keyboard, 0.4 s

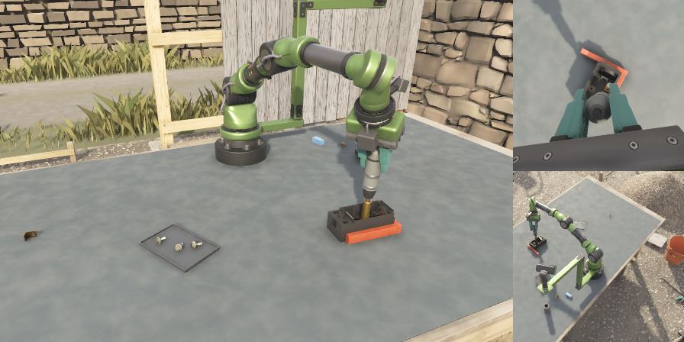R 237 318 717, 22 89 39, 83 3 -56, 31. Camera 493, 0 43 90, 100 1 0

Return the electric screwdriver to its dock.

> r4 x30
